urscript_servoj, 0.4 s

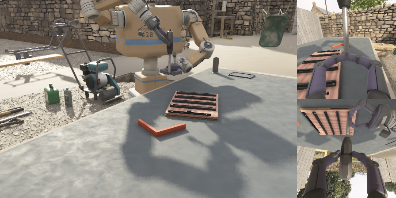R joints 108 38 -80 98 -64 4 16, 524 -124 1031, 45 52 -72, -77 64 -1, 22, tips 0 -20 146, 0 19 144. L joints 55 4 -98 77 38 -23 142, 530 -119 880, 76 -65 0, -65 -76 0, 0, tips 0 7 130, 0 -5 130. Torso joints 406. Base. Camera 1699 -711 1196, -87 36 -33, 38 92 0
servoj([1.8873, 0.6595, -1.4016, 1.7084, -1.1199, 0.0634, 0.2744]) # right
rq_move(210) # right
set_thumb([0.000, -0.020, 0.146]) # right
set_index([0.000, 0.019, 0.144]) # right
servoj([0.9677, 0.0665, -1.7176, 1.3368, 0.6638, -0.4096, 2.4833]) # left
rq_move(255) # left
set_thumb([0.000, 0.007, 0.130]) # left
set_index([0.000, -0.005, 0.130]) # left
set_torso([0.406])
set_base([0.000, 0.000, 0.0000])

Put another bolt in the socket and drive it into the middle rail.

rq_move(241) # right
set_thumb([0.000, 0.013, 0.129]) # right
set_index([0.000, -0.025, 0.115]) # right
servoj([0.9609, 0.0702, -1.7202, 1.3406, 0.6696, -0.4071, 2.4775]) # left
rq_move(226) # left
set_thumb([0.000, 0.017, 0.130]) # left
set_index([0.000, -0.014, 0.130]) # left
set_base([0.000, 0.000, -0.0003])
